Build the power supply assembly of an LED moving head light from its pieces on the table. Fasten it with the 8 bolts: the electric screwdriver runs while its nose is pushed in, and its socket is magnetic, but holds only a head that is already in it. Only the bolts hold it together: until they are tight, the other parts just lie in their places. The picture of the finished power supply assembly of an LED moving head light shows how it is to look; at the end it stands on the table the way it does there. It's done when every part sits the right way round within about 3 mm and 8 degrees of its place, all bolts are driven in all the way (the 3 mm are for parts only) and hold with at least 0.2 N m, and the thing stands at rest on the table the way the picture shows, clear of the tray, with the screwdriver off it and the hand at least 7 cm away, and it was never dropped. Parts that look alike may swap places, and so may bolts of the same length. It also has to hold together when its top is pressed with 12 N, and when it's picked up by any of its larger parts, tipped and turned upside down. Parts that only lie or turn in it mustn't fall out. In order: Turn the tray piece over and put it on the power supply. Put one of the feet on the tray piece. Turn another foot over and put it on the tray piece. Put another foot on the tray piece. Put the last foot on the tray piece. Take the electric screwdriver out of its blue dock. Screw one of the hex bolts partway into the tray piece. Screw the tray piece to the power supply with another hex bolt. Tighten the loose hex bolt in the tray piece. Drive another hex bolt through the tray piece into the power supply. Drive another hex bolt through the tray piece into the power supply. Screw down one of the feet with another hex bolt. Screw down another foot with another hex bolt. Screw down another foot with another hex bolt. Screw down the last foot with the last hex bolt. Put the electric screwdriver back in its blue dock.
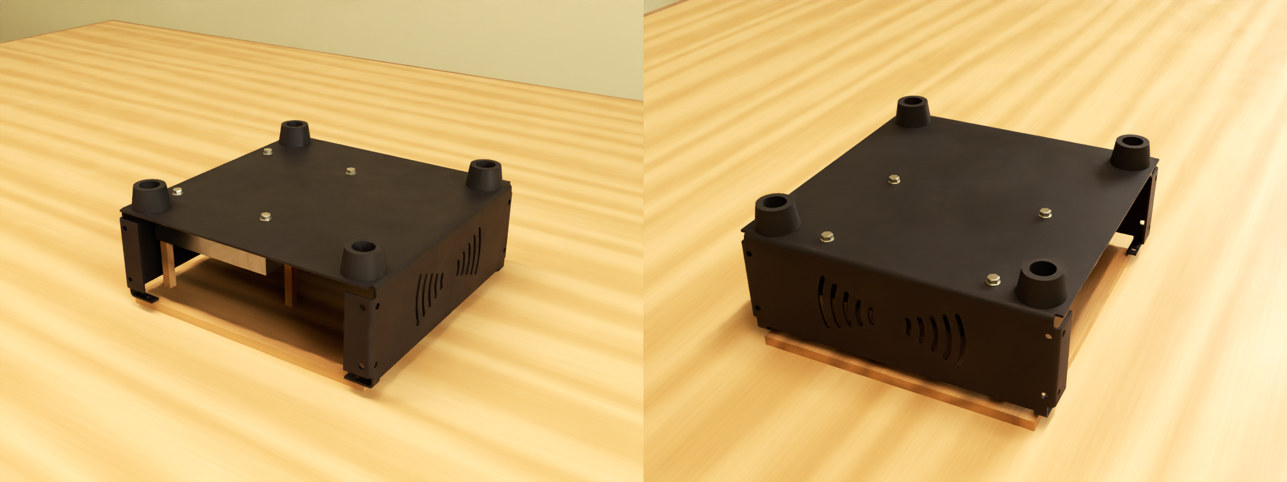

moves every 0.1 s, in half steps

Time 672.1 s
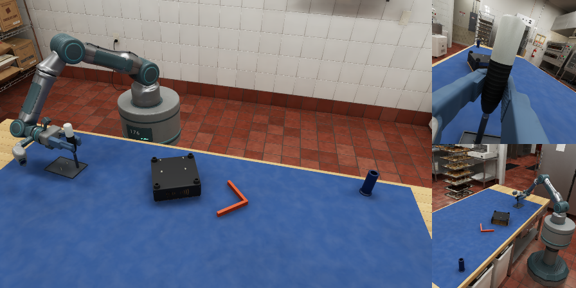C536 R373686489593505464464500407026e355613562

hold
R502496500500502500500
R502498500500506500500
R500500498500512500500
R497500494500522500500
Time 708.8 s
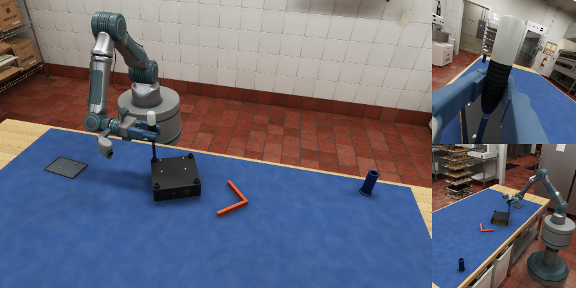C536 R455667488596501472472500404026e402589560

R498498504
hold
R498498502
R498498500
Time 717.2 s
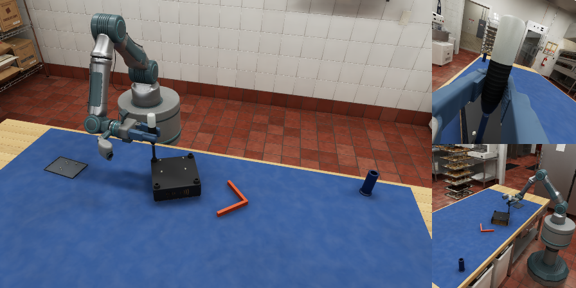C536 R455669488596502472472499404026e402590559

hold
R502502504
hold
hold
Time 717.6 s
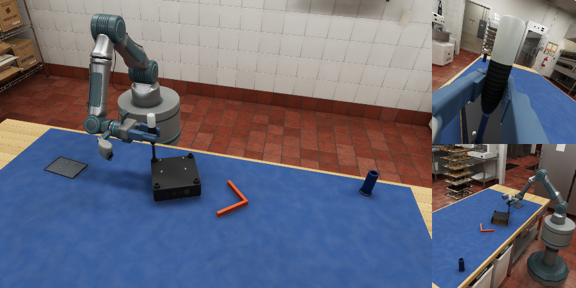C536 R455669488596501473473499404026e402591558

hold
hold
hold
hold
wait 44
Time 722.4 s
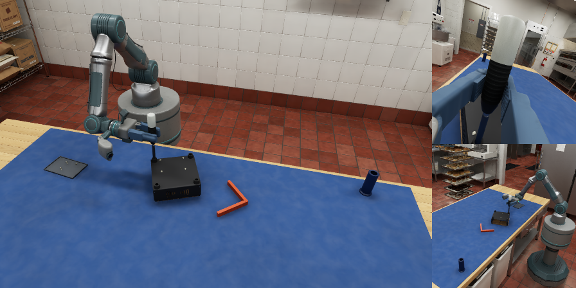C536 R455669488596501472472499404026e402590559

hold
hold
hold
hold
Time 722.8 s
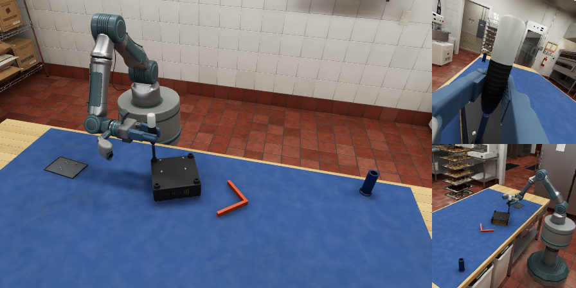C536 R455669488596501472472499404026e402590559

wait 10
R502500504
R502494504
R502482504
R502466504
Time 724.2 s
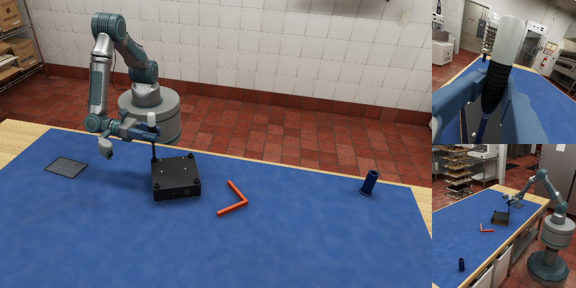C536 R455668488596502472472499404026e402590559

R496446504502502498500
R468444503500508500500
R434452497500514500500
R408468497500518500500
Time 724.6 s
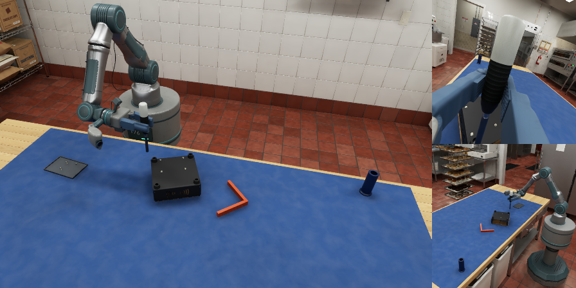C536 R446658488594502465465500406026e400584567

R398486496500522500500
R396496498500522500500
R396500500500522500500
R396498500500522502500
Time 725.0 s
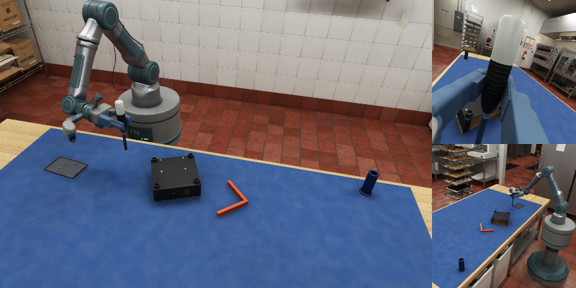C536 R423658487587502451451500413026e391582572

R394496497500524502500
R392496495502524502500
R392498495502522500500
R392498495500522500500
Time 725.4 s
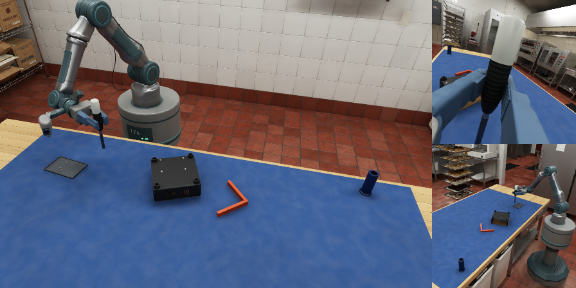C536 R400657487578503437437500422026e383581577

R394498497500524500500
R396496498500524502500
R396496498500524502500
R392496497502522500500
